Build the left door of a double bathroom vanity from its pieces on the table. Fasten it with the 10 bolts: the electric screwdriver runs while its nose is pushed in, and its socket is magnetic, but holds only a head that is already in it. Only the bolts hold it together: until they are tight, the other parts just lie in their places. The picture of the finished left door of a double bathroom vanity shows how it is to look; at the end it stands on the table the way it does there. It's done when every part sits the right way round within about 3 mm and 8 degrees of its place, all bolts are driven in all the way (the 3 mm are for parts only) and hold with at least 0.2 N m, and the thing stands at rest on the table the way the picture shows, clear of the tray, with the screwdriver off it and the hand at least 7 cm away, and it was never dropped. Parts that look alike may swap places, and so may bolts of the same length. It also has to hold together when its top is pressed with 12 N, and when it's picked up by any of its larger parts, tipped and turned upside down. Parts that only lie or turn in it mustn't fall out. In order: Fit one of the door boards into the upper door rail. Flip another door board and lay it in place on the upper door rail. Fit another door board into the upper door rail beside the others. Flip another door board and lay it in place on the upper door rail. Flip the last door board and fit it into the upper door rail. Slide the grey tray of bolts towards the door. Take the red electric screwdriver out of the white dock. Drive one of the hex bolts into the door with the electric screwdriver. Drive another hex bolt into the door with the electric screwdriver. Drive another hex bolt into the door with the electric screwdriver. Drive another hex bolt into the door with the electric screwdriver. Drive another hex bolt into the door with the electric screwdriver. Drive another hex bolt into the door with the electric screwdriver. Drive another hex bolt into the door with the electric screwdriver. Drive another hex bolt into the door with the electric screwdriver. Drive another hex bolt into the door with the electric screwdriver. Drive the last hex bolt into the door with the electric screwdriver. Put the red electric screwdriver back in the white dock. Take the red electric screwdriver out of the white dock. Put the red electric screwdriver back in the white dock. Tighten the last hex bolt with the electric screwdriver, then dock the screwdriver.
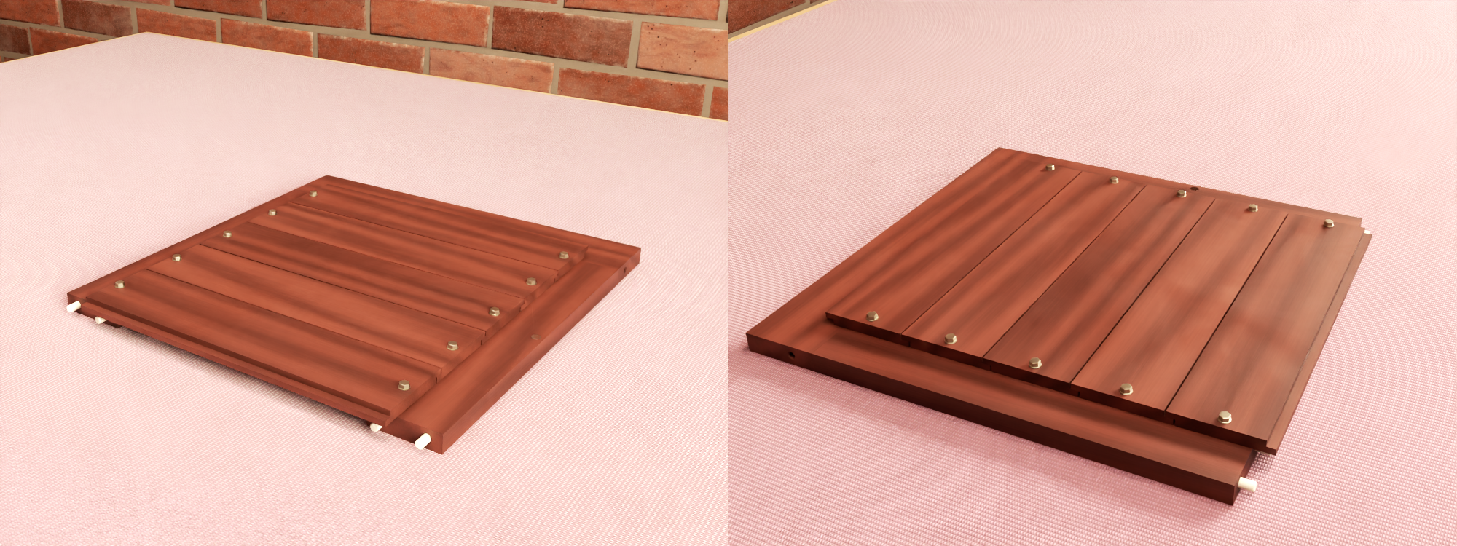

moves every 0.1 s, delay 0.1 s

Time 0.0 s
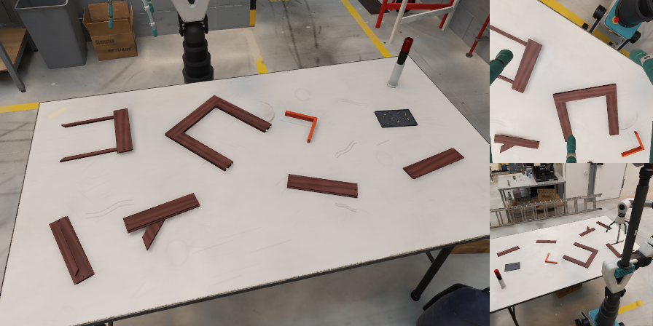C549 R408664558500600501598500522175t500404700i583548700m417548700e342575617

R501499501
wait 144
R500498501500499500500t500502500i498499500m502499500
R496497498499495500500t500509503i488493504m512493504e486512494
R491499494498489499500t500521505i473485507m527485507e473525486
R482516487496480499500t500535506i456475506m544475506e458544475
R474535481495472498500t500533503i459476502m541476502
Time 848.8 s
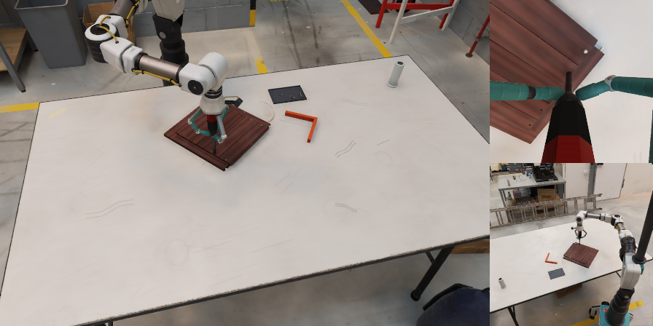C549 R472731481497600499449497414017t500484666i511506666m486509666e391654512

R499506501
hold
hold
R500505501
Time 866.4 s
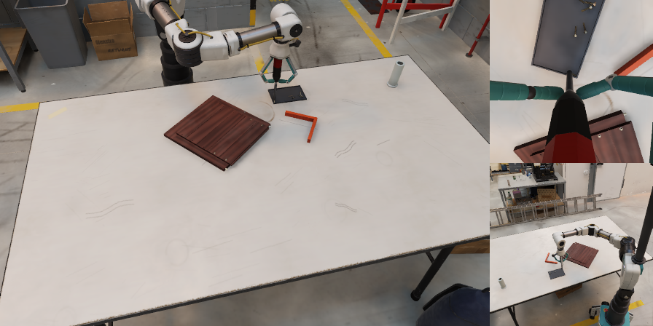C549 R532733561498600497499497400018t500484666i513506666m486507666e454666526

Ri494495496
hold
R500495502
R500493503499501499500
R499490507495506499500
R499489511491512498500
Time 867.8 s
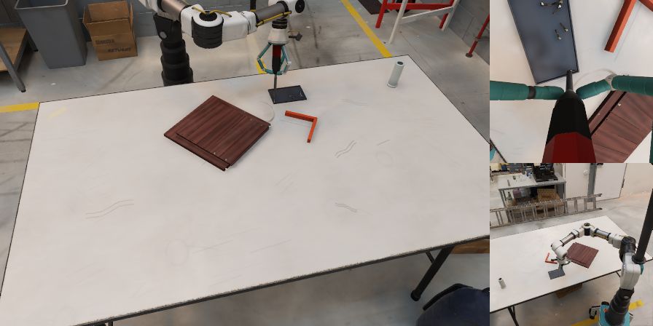C549 R532732571498592462449466421018t500484667i513506666m486507666e471654537

R498510523476523486500m513486489e543470556
R497514525474519486500e545478568
R498519527471514488500e546489580
R499521526469511488500e542501588
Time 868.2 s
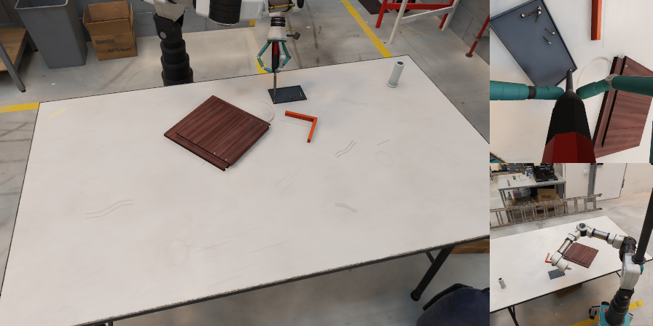C549 R531734576497579439426457448018t500484666i513506666m486507667e485643554

R500522525469509488500
R498521522472507489500
R498515516481505492500
R498508509490502495500
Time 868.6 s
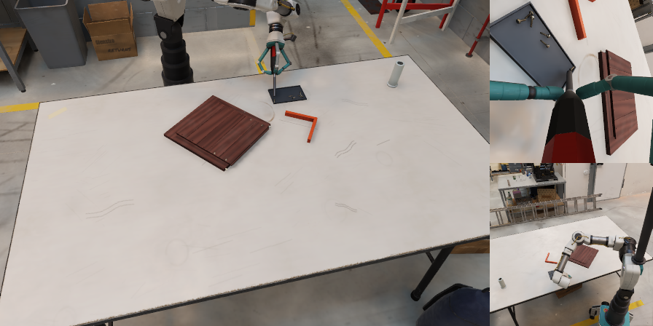C549 R531741583496551414415453476018t500484666i513506666m486507667e499650585

R499501503
hold
hold
hold
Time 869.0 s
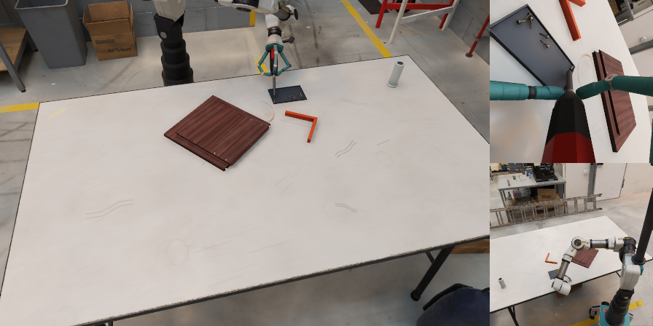C549 R531742583497546411413454479018t500484666i513506666m486507667e500651588

hold
hold
hold
hold
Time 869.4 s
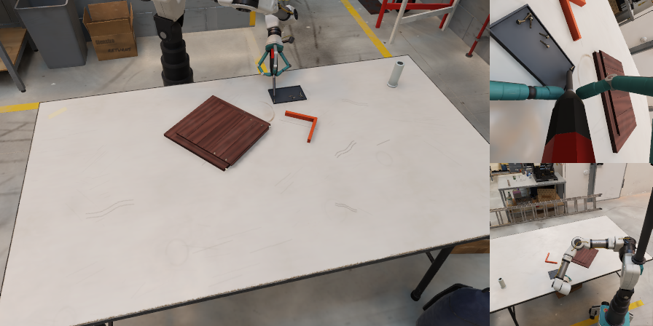C549 R531742583497546412414454479018t500484666i513506666m486507667e500651588

hold
hold
hold
hold
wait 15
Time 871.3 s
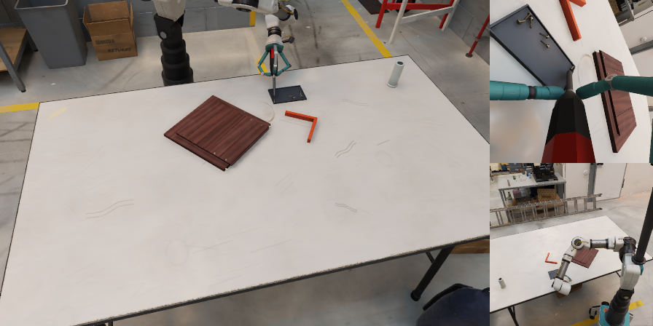C549 R531742583497547412414454479018t500484666i513506666m486507667e500651588

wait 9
R499499499
R498500496
R498502494
R498502493
R498502494
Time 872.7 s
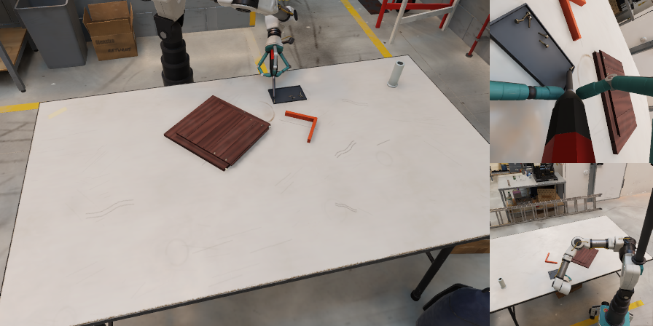C549 R531743582497547412414454479018t500484666i513506666m486507667e499651587

R498501495
R498500496
R499499497
R500499497
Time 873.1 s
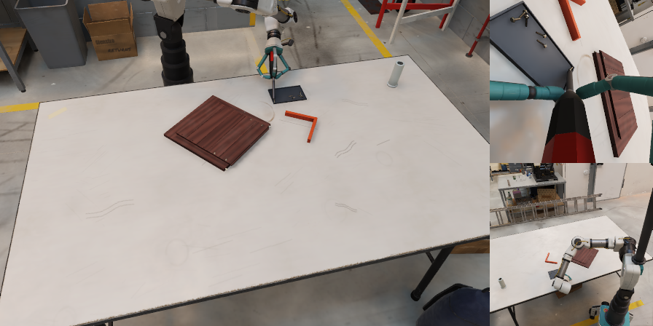C549 R531743580497546411413454479017t500484666i513506666m486507666e499651585

R500500497500500500500
R500502499498500500500
R500504501495500500500
R499506503493500500500
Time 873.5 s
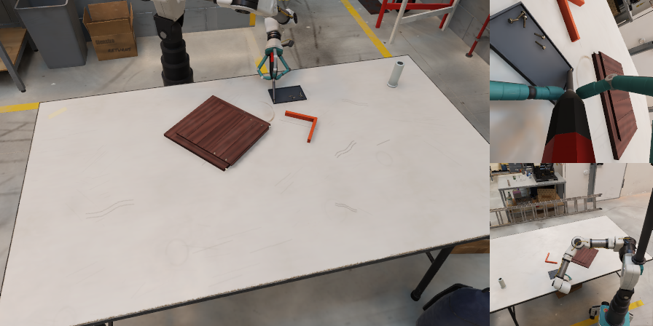C549 R531744579497545411413454480017t500484666i513506666m486507666e499652585

R499508503492500500500
R499508502491500500500
R499508502491500500500
R499508501493500500500
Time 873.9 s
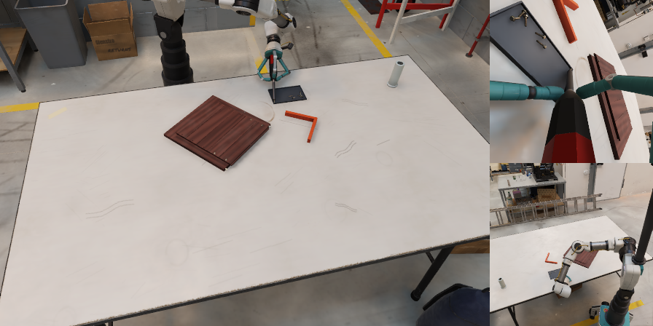C549 R531745580497535406414452485017t500484666i513506666m487507666e500657592

R499506499495500499500
R499505497497500499500
R499503495
R499502494
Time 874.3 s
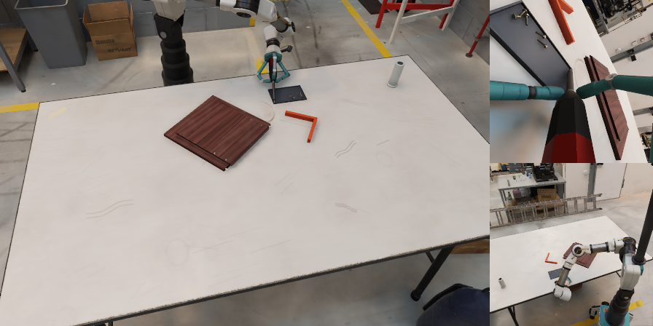C549 R531747580497528404413451488017t500484666i513506666m487507666e500662597

R499501493
Rt500514492
Rt500513492
hold
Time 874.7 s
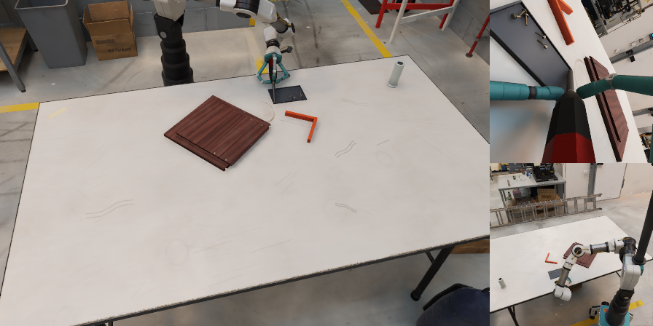C549 R531747579497528404413451488017t500484666i513506666m487507666e500662597

Rt500515491
R499499497t500514492
R500497500i493496495
R500495504
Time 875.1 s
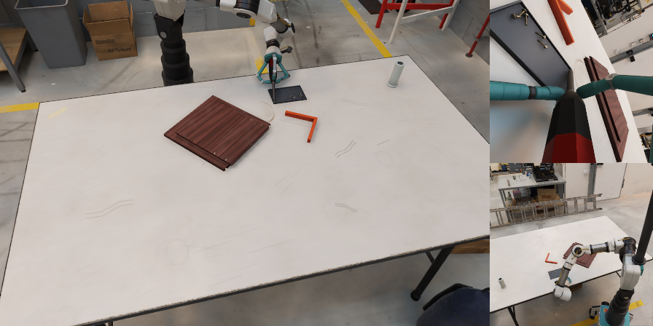C549 R531747579497528404413451488017t500484666i514506666m487507666e500662596

R500494506t500513492
R500490507503501500500t500514492
R499485508507500500500
R499477504514500501500
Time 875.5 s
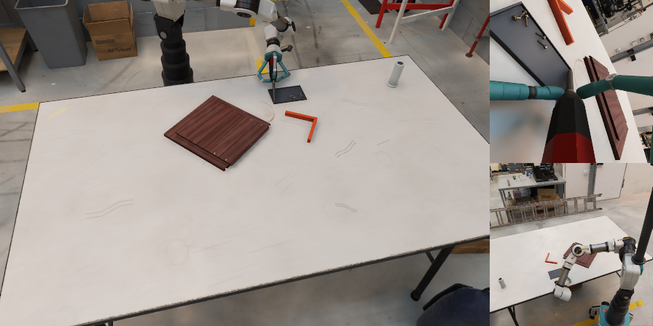C549 R531746580497529404413451488018t500484666i513506666m486507667e500661597

R500469498523500501500t500513493
R500463491531501501500
R499459486535501501500t500514492
R499460482537501501500
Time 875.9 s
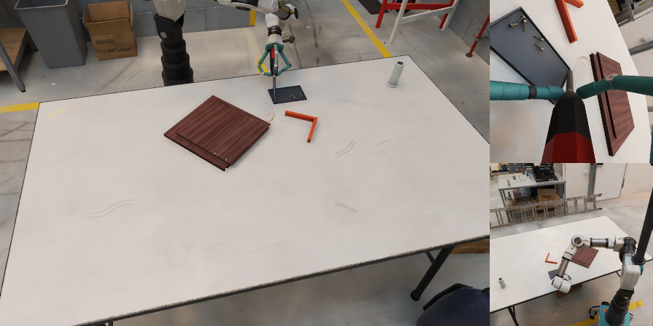C549 R531739580497551414414455476018t500484667i513506666m486506667e499649585

R499463479538500501500
R499467476538500501500
R499470473537500500500
R499473471537501500500
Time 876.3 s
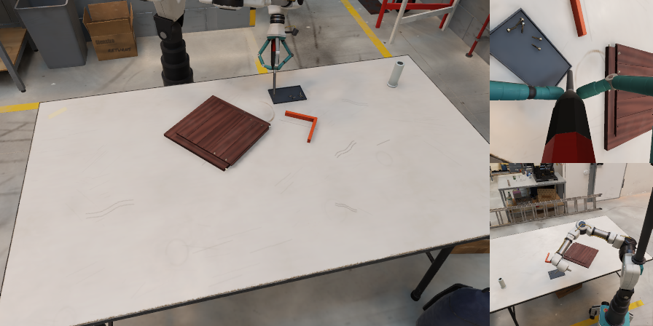C549 R531730575496582442414468460018t500484667i513506666m486506667e486634557

R499476469537501501500
R499479468537500501500i493496496e438511440
R499483467536500501500
R499487472529500500500
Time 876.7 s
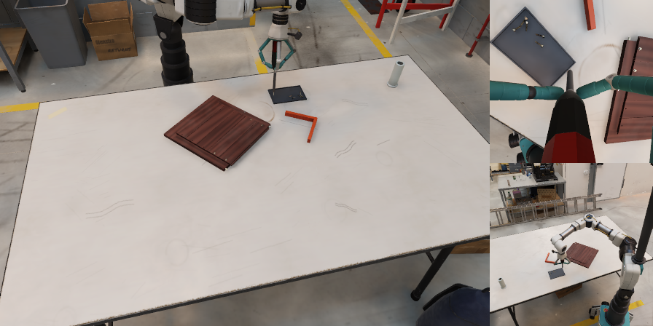C549 R530724568496598479414486452018t500484667i513506666m486506667e466634534

R499491483519500499500
hold
hold
hold
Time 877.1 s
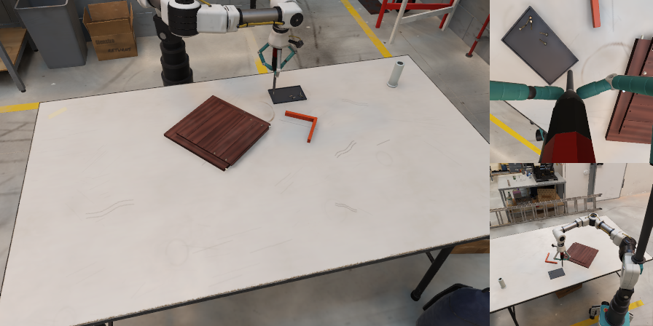C549 R530722563497600501414498450018t500484667i513506666m486506667e453638525

R499498502499500500500
hold
hold
R499498500
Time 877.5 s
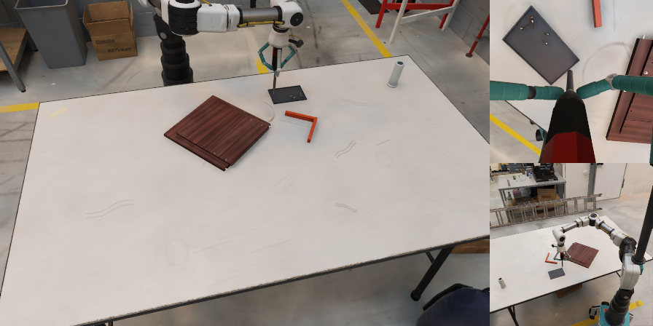C549 R530722564497600500414498450018t500484667i513506666m486506667e453638525

hold
hold
hold
hold
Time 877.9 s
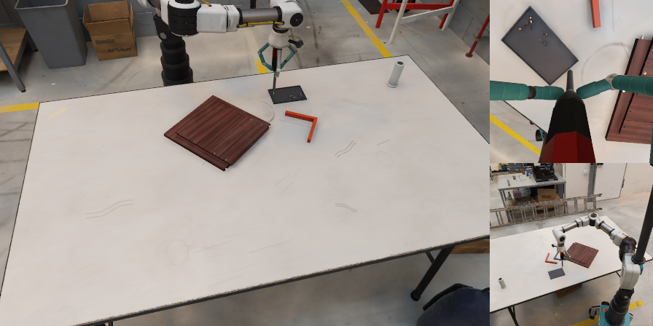C549 R530722563497600500414498450018t500484667i513506666m486506667e453638525

hold
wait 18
R495497497
R484497488502500499500
R470497475504500497500
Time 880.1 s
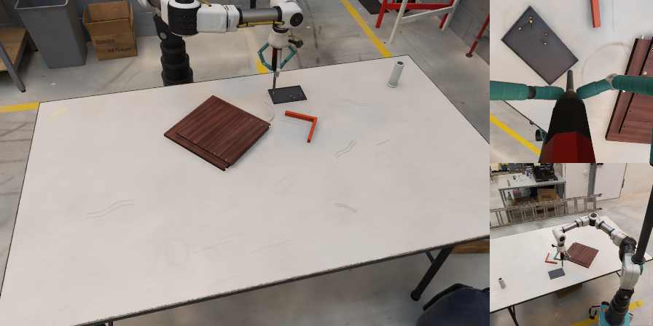C549 R529722563497600500414498450018t500484667i513506666m486506667e452638524

R454497461507501495500
R444498452508500494500
R440499448509500494500e409513472
R440500449509500494500
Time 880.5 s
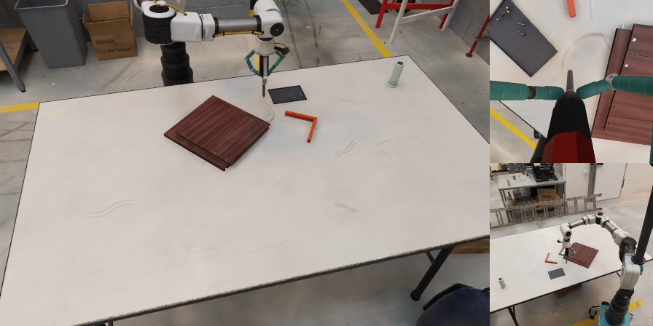C549 R516722552503600507414506450018t500484667i513506666m486506667e435641516

R442499451509500494500
R445500455508500495500
R452499460507500496500
R462497470506500496500
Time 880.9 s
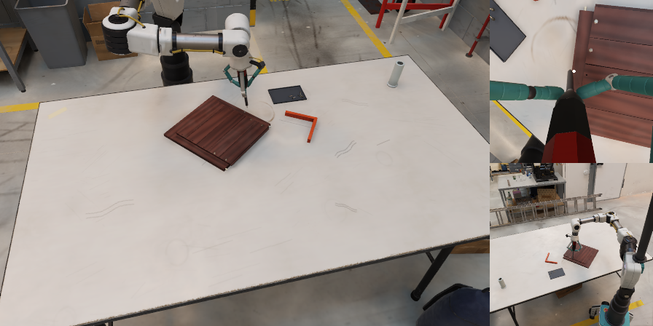C549 R496723535510598518415518451018t500484667i513506666m486506667e401646512

R476497482
hold
R496498498
hold
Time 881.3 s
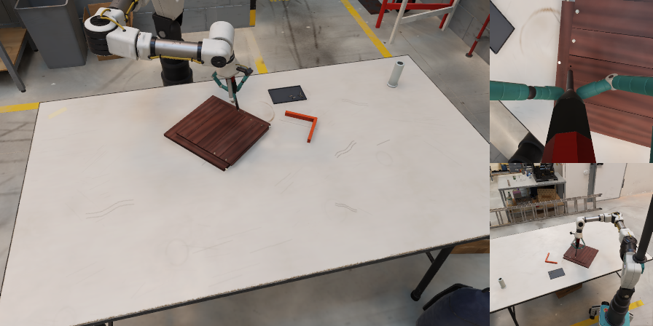C549 R490723531513597521415522452018t500484667i513506666m486506667e393647512

hold
hold
hold
hold
hold
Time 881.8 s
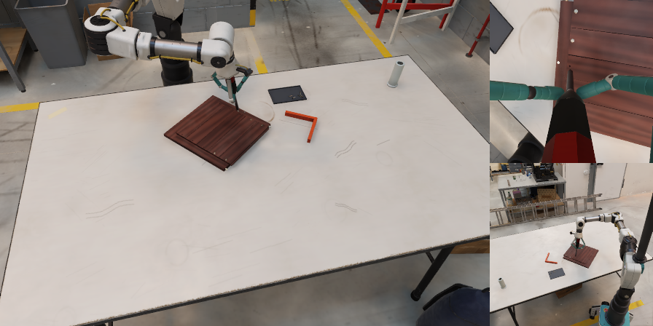C549 R490723530512597521415521452018t500484667i513506666m486506667e392647512

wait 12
Rt500514491
hold
hold
R500498502t500514492
R504502504
R507506506
R506509505
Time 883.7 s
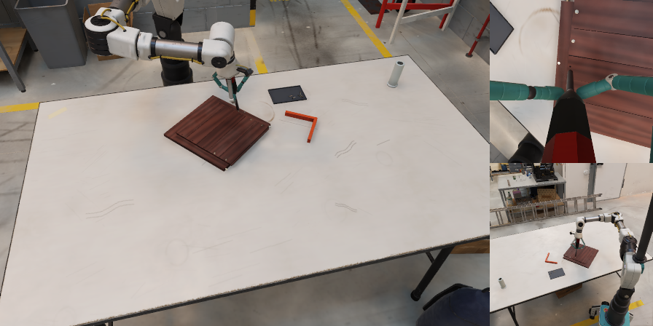C549 R490723531512597521415521452018t500484666i513506666m486506667e393647512

R504508503
hold
hold
hold
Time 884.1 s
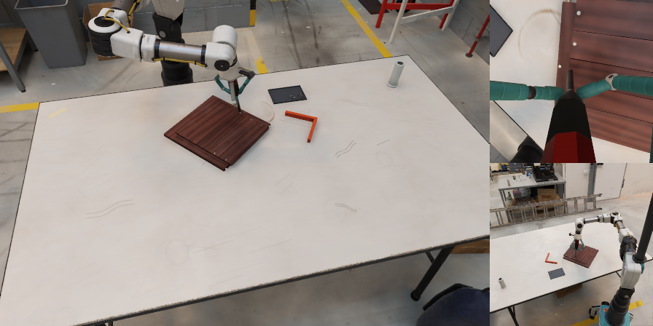C549 R492726531512597521415521452018t500484666i513506666m486506667e395647512

hold
hold
hold
hold
hold
hold
hold
hold
hold
R499498502
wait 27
R499498502
R498499503
hold
R498500502
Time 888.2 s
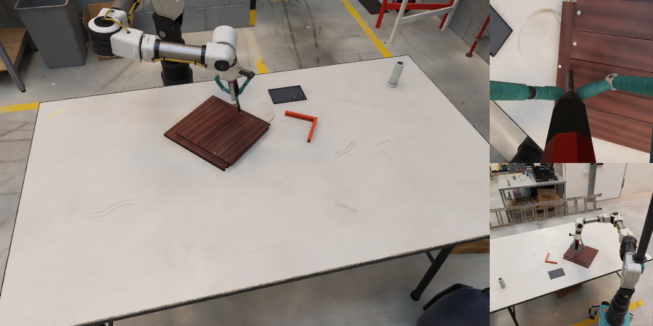C549 R492727532512597521415521452018t500484666i513506666m486506667e395647512

hold
R499499500
R499499500
hold
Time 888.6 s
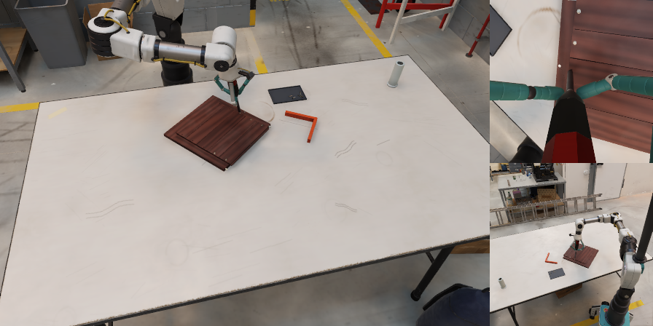C549 R492727532512597521415521452018t500484666i513506666m486506667e394647512

R499499500m513487488
hold
R498499500
R498498500
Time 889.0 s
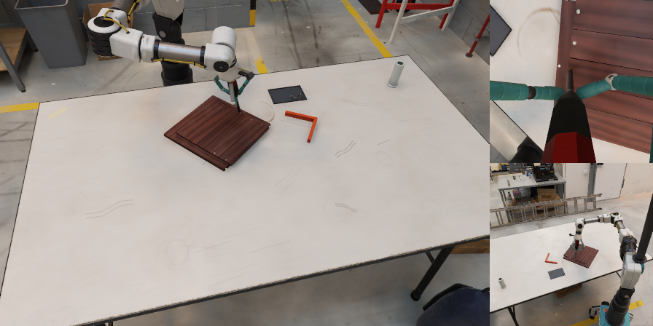C549 R491727531512597521415522452018t500484666i513506666m486506666e394647512

R498498500
R500498502498500501500
R502497505495500503500
R504497509493499505500
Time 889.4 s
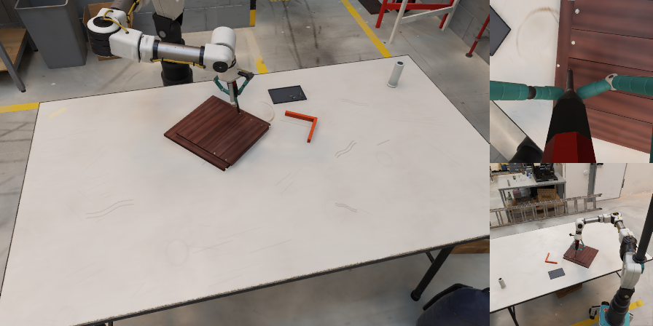C549 R491727531512597521415521452018t500484666i513506666m486506666e394648512

R506496511491499506500
R506497511491500506500
R506497510491500506500
R505497510492500506500
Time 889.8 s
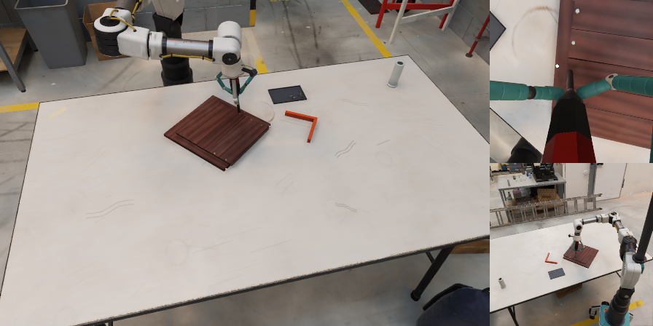C549 R492727533507599513414513450018t500484666i513506666m486506666e400647512

R506498510492500506500
R505498510492500506500
R504499509493500505500
R503500507495500504500
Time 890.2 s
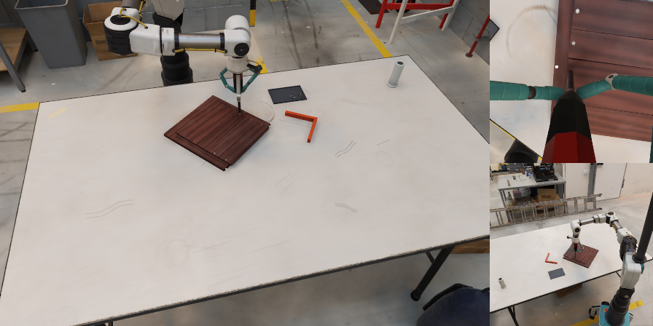C549 R494727535500600505414503450018t500484666i513506666m486506666e408646512

R501501504497500502500
R500501502
hold
R499500502
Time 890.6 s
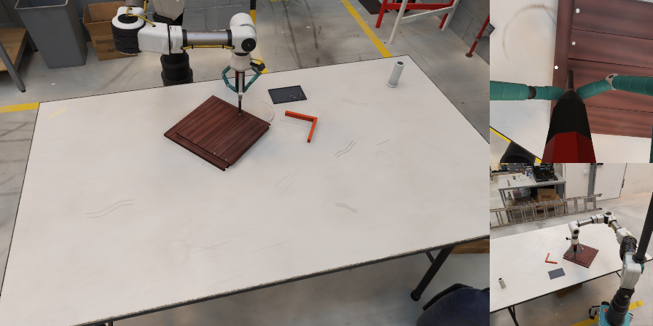C549 R495728536497600500414497450018t500484666i513506666m486506666e412645512

hold
hold
hold
Rm513487489
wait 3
Re496554502
hold
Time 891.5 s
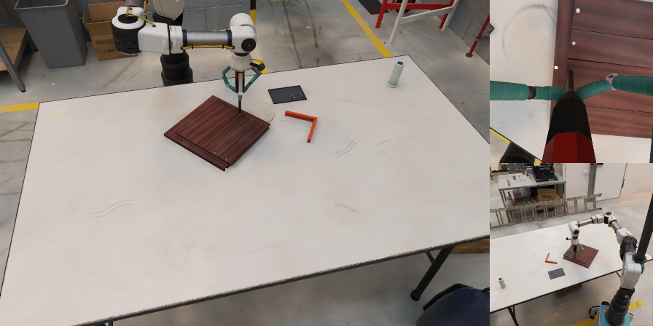C549 R495728536497600500414497450018t500484666i513506666m486506666e413646512

hold
hold
hold
Rt500513493
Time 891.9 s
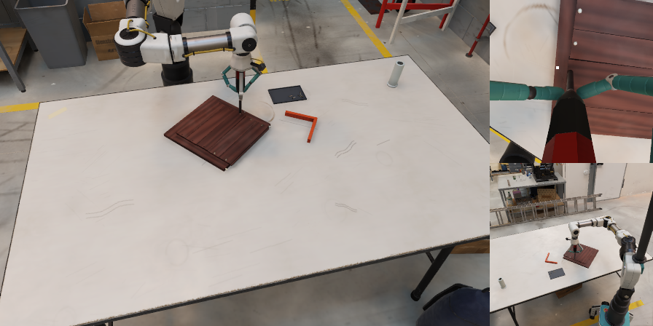C549 R495728536497600500414497449018t500484666i514506666m486506666e412658512

hold
Rt500513492
Rt500514492
hold
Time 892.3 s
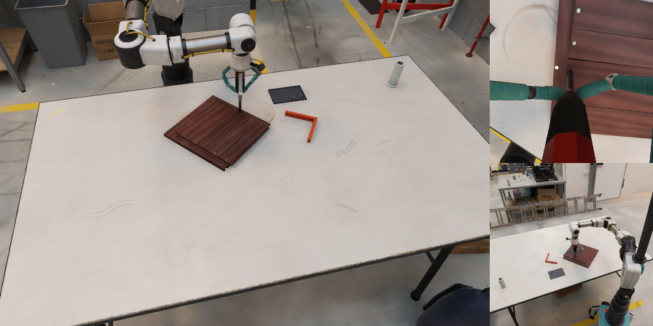C549 R495728536497600500414498450018t500484667i514506666m486506666e412659512

Rt500513492
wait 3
Rt500514492
hold
hold
Rt500513492
hold
hold
Rt500514492
hold
hold
Rt500513492
hold
hold
Rt500514492
hold
hold
Rt500513492
hold
Rt500514492
hold
hold
R500498501t500513492
R500497501
hold
R501497501t500514491
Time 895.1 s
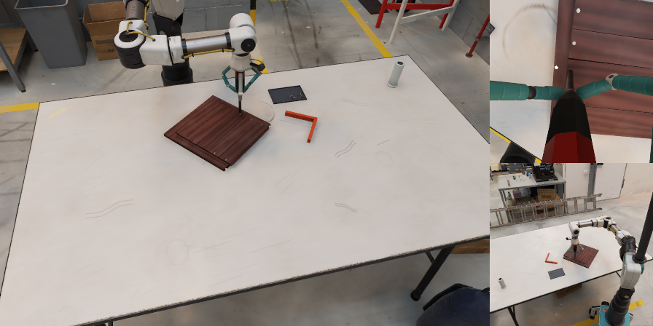C549 R495728536497600500414497450018t500484667i514506666m486506666e412659512

R501498502
R501499502
R500500502
hold
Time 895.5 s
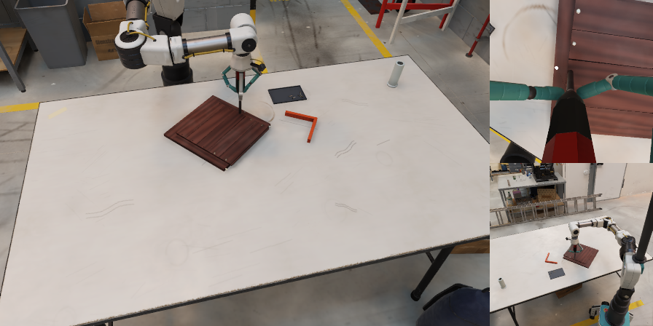C549 R495728536497600500414497450018t500484666i513506666m486506666e412659512

hold
hold
Rt500514492
hold
hold
hold
hold
hold
hold
hold
hold
Ri493495495
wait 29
R500499501
R500498501
R500497501
R500498501
R500499501t500513492
R500500501
